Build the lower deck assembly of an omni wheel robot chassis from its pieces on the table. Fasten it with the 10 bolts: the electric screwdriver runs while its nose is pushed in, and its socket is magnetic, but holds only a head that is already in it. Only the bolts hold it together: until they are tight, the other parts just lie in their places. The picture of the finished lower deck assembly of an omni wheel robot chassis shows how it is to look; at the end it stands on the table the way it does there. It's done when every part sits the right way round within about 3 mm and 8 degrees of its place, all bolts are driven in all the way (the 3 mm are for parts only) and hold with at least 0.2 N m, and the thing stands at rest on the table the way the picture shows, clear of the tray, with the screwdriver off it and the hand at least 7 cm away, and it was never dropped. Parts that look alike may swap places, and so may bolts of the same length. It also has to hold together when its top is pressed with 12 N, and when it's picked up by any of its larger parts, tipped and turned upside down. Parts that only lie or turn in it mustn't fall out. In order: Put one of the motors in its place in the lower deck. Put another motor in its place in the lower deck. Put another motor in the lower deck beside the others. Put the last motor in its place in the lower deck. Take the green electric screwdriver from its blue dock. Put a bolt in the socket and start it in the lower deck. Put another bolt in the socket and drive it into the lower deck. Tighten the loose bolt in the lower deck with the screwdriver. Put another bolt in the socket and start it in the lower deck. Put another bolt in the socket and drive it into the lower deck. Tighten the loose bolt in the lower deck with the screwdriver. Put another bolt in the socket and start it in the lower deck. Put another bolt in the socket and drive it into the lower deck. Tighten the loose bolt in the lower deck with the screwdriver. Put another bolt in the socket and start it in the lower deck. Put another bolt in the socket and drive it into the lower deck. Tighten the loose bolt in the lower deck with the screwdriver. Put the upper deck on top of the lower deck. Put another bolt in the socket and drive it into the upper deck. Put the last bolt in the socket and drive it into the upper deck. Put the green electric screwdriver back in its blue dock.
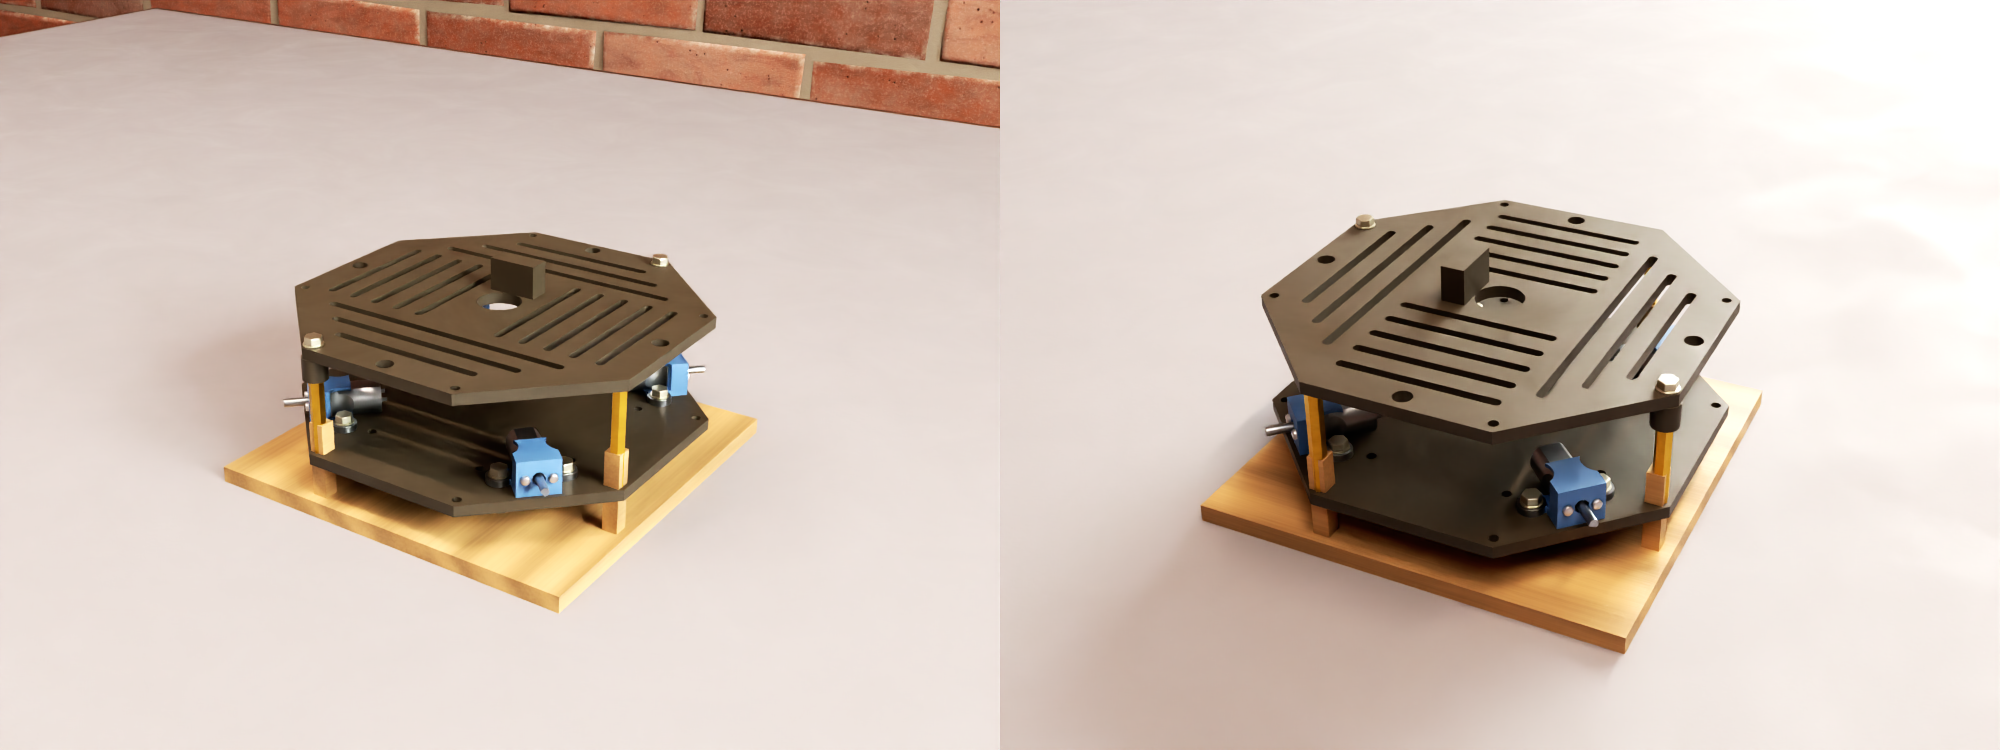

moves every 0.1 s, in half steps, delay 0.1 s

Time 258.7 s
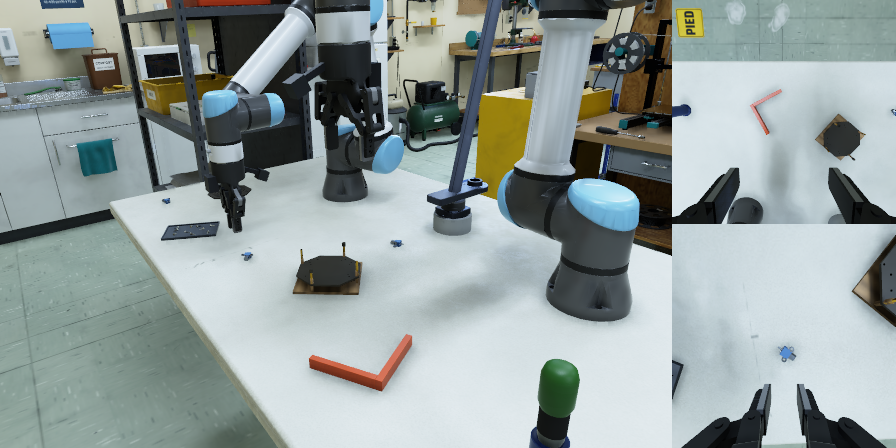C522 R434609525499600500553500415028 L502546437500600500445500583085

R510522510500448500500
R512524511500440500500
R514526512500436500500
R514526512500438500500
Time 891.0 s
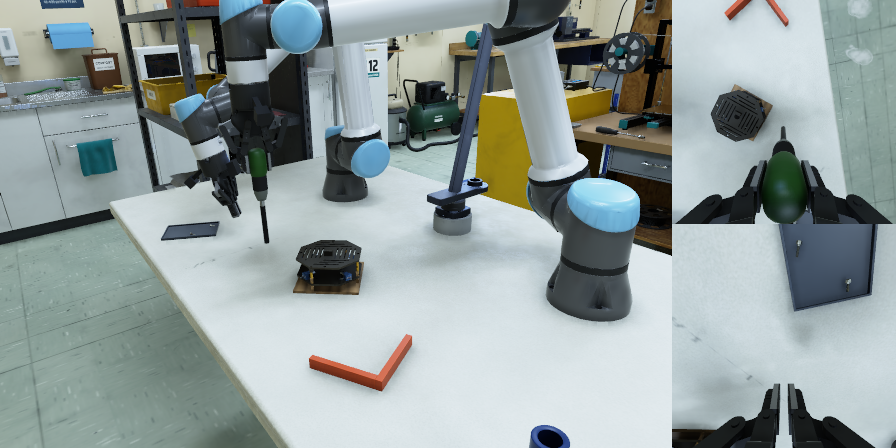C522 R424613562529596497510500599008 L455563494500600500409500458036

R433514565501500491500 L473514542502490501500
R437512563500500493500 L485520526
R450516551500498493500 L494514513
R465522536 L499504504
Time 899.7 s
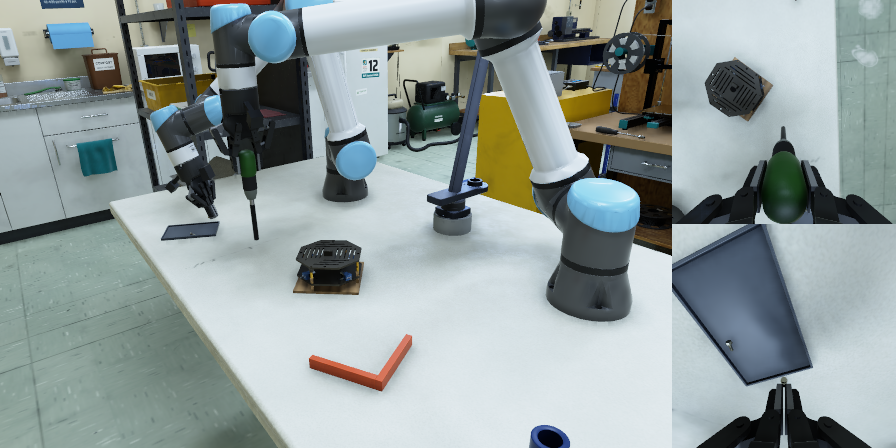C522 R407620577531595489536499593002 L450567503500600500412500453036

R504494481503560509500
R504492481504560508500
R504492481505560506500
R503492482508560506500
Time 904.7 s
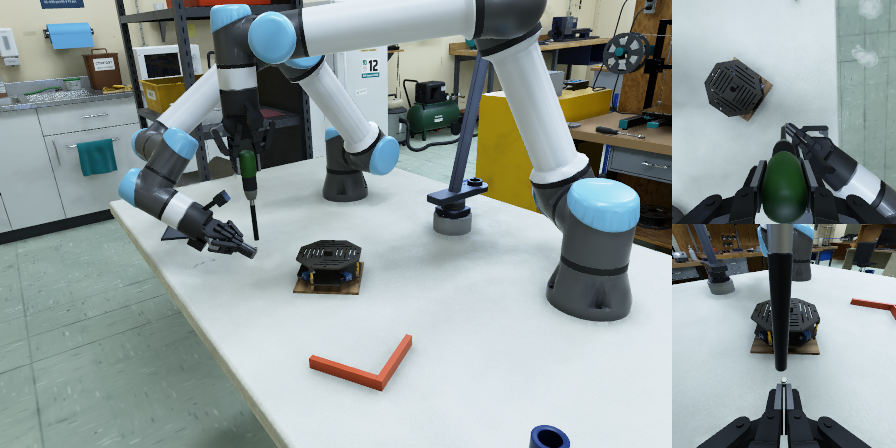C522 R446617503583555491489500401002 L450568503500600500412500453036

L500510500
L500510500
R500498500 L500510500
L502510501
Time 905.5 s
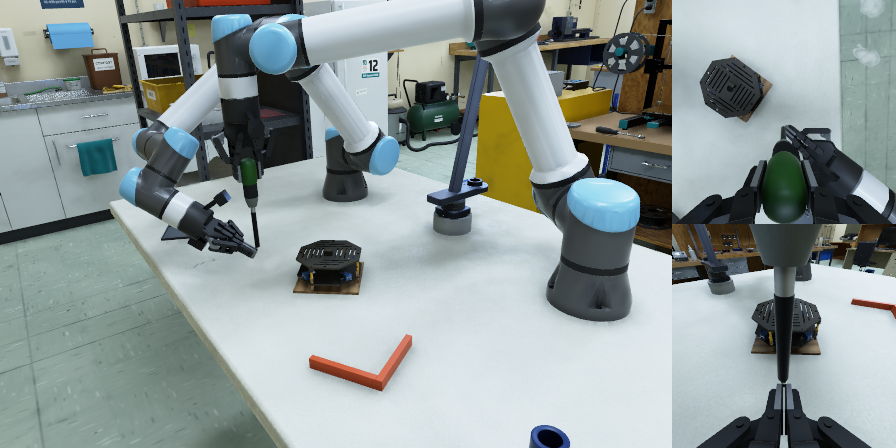C522 R446616503583555491490500401001 L450571503500600500412500453036

hold
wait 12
L498500499
L496500499
hold
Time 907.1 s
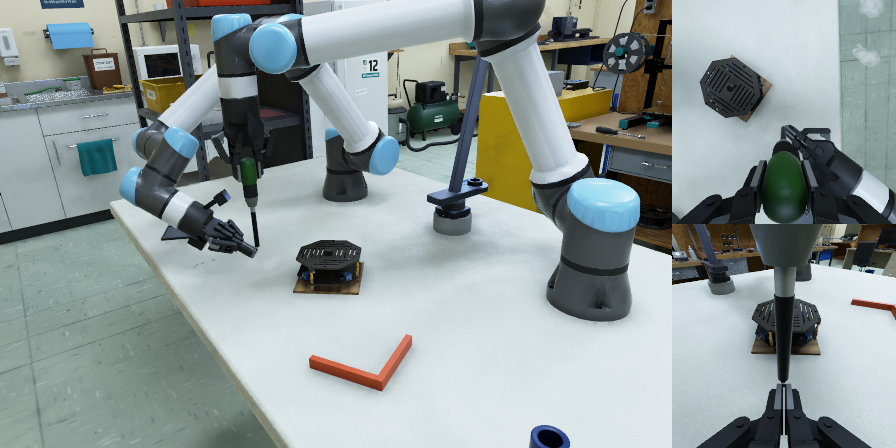C522 R446616503583555491490500401001 L450571503500600500412500453036

L500500500500504500500
L500500500500522500500
L500500500500538500500
L500500500500544500500
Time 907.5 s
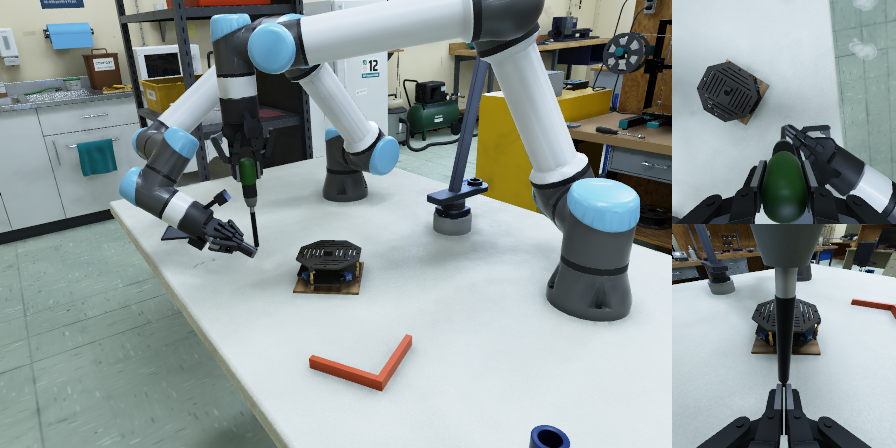C522 R446616503583555491490500401001 L450571503500600500404500471036

L500500500500544503500
L500500500500546503500
L500500500500546500500
L500500500500544500500
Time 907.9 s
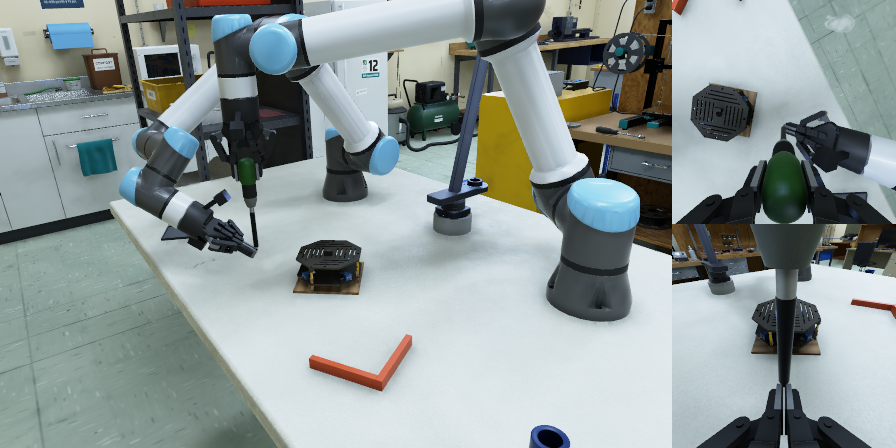C522 R446616503583555491489500401001 L450571503499600500400499502036

L500502500500544500500
L500500500500544500500
L500500500500544500500
L500500500500544500500
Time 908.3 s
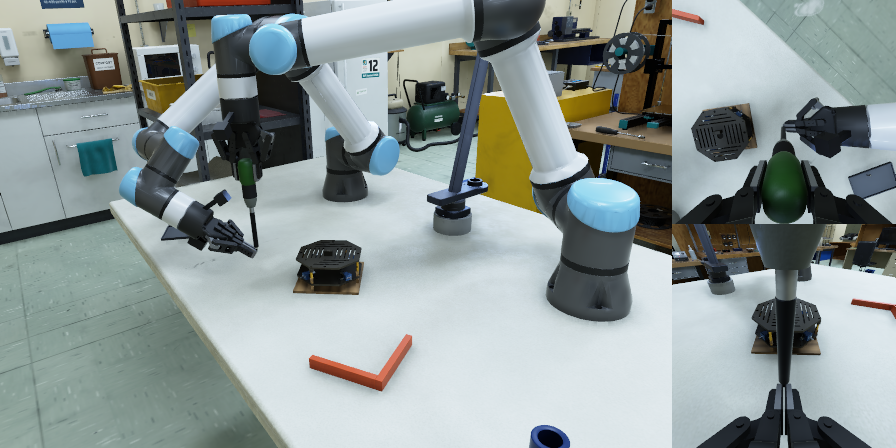C522 R446616503583555491489500401001 L450571503499600501407499536036

L500500500500544500500
L500500500500544500500
L500500500500544500500
L500498500500546500500
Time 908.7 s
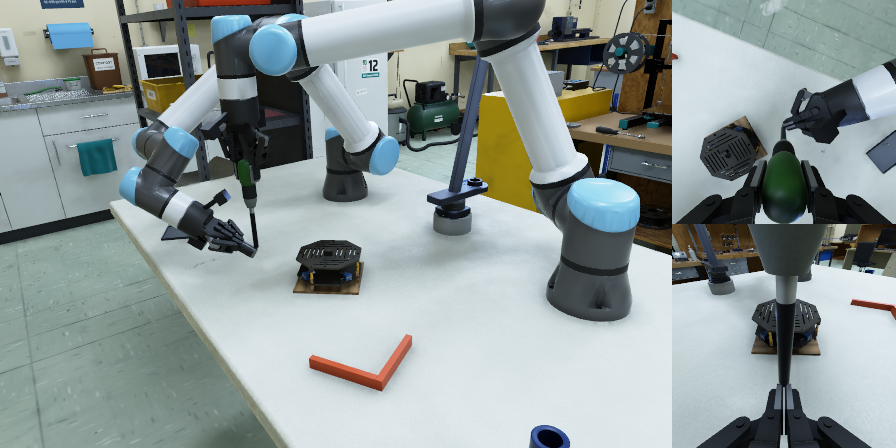C522 R446616503583555491489500401002 L450572503499600501427499568036

L500498500500544500500
L501500498500544500500
L501500498500540500500
L500500500500524500500
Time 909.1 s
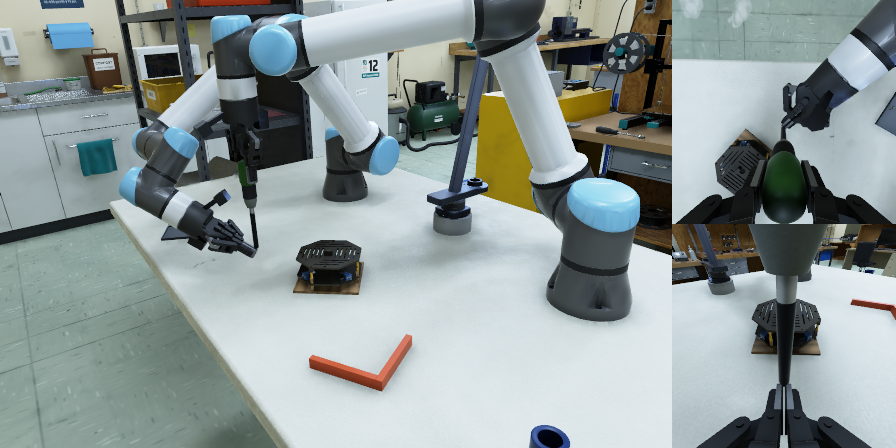C522 R446616503583555491489500401001 L450572502499600502450498586036

hold
hold
hold
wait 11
R500500500500500500514
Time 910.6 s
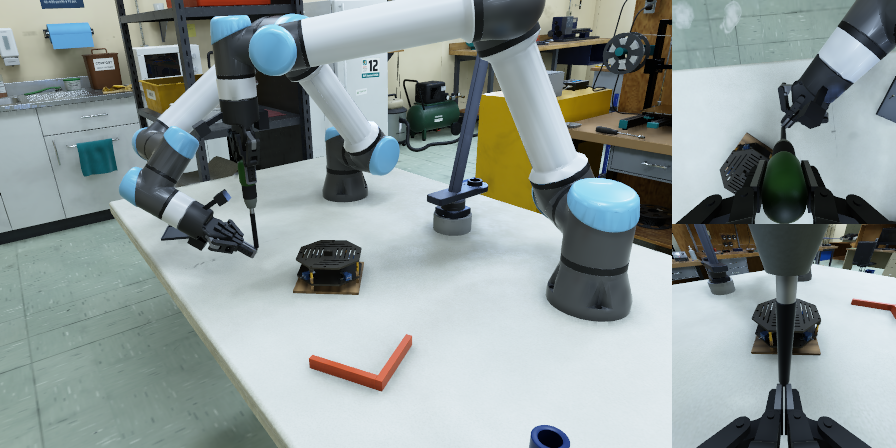C522 R446616503583555491490500401001 L450572503499600502452498588036

hold
R500500500500500500504
L500488500
L501476498
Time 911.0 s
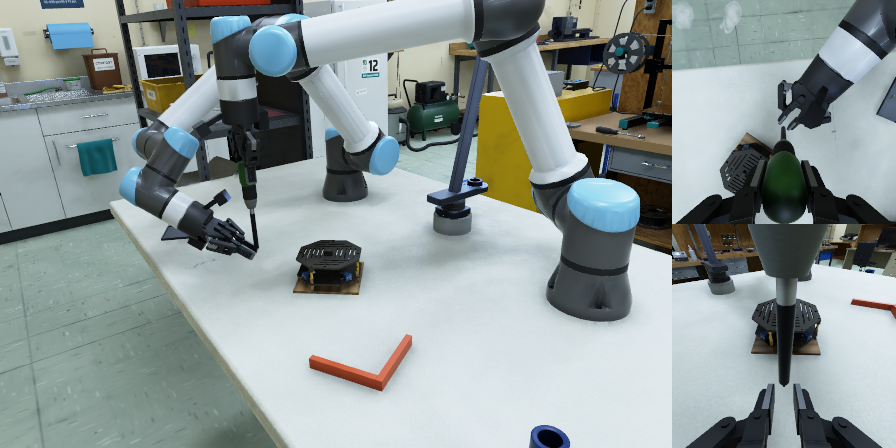C522 R446616503583555491490500401020 L450572503499600502452498588036

L503466500
L508462503500498500500
R494492501 L525474505500494500500
R487482501 L545490509500488500500
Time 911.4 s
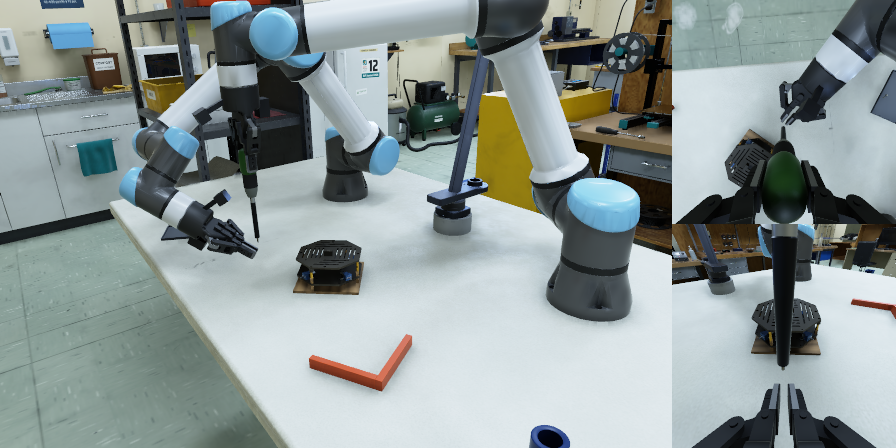C522 R446616504583555491490500401006 L453565503499600502450498587036

R490474498501496498500 L566500514500482500500
R501474496501492496500 L580498519500480500500
R524478487502486494500 L588498520498478499500
R546480479504478491500 L592500518498476499500
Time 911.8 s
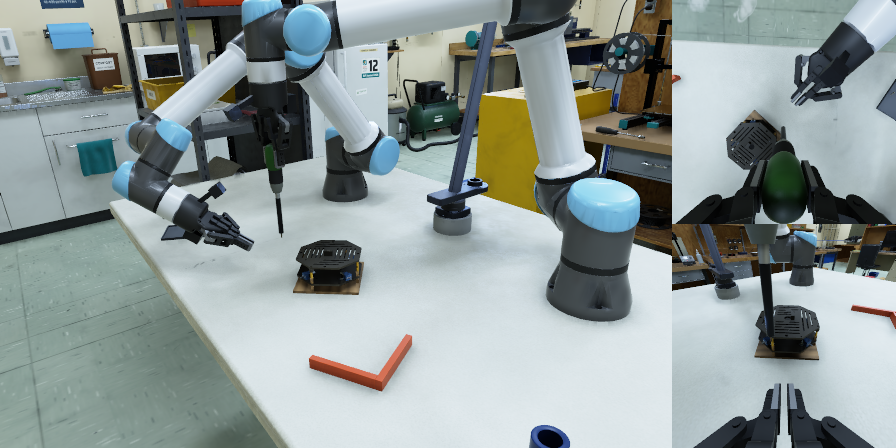C522 R446610502585553497495501400006 L469565507499600501438498578036

R565480472505472486500 L590502518500476500500
R575480469506468485500 L590500518500476500500
R580484476506472487500 L586500516500476497500
R586494489505478489500 L581500517499478497500
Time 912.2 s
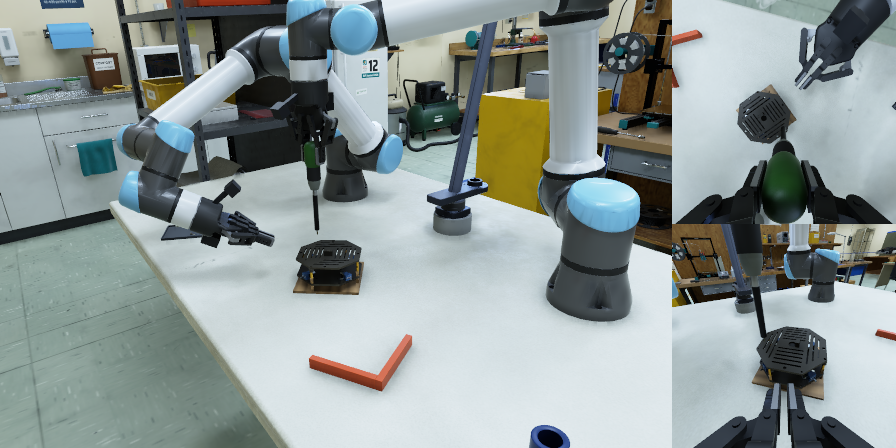C522 R462606496588545517517504402006 L489566511498600501424498565036

R580508504503488492500 L563504515499484497500
R570518512 L545510509500490500500
R555522512 L524520504500494500500
R540524509500500500500 L508524503
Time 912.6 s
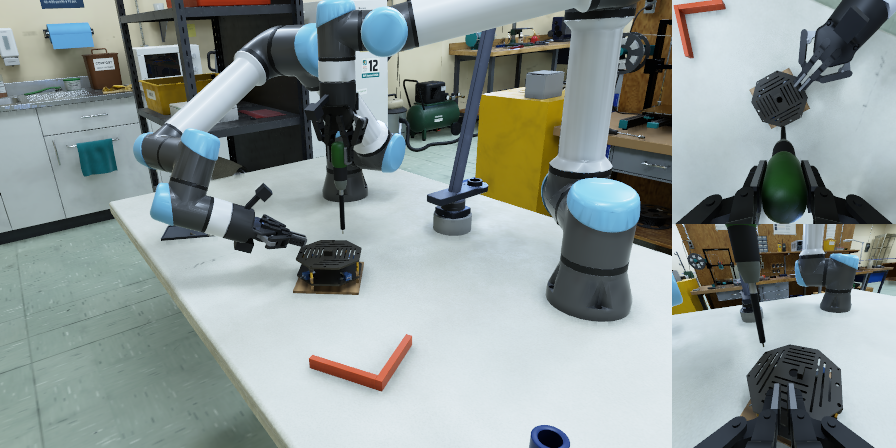C522 R478609498588542523523505403006 L500568513498600500419498558036

R524522504 L500520500
R509516501
R503514502
R502512501
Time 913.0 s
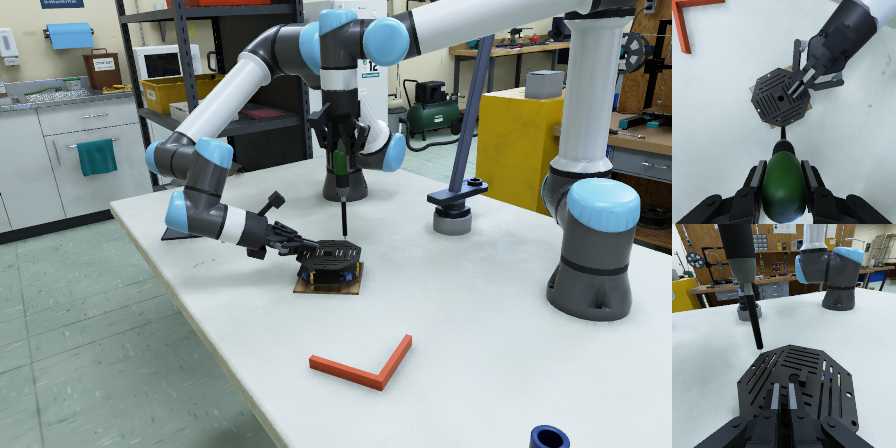C522 R481613499588542523523505403006 L500571513499600500419499558036

R500512500 L500498500
hold
hold
hold
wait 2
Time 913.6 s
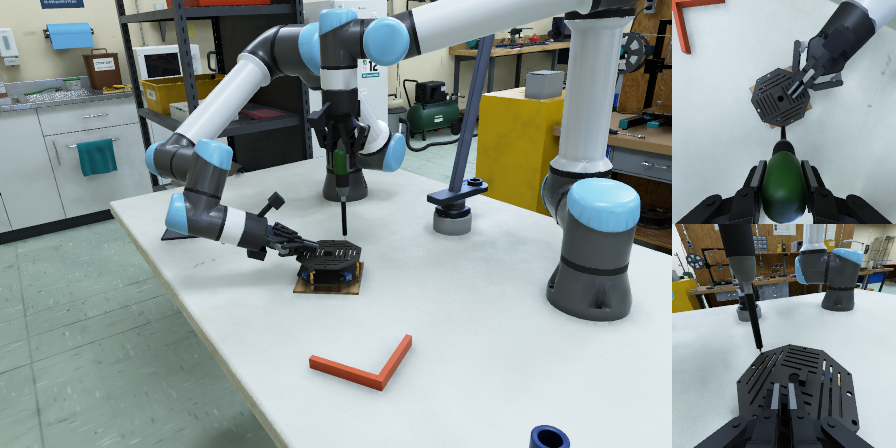C522 R481613499588541523523505403006 L500571513499600500419499558036

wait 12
L501500498
L501502498
L501502498
L500502500
L500504500
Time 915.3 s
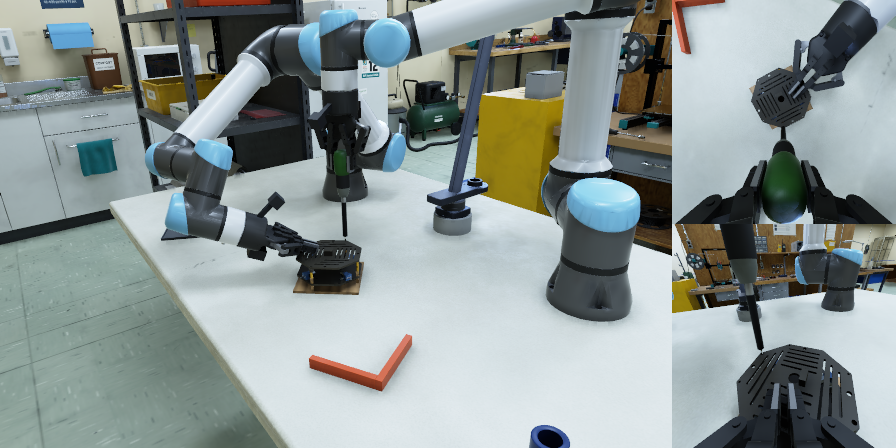C522 R481613499588541523523505403006 L500572513499600500419499558036

hold
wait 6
L500500500
L501502498
L501504498
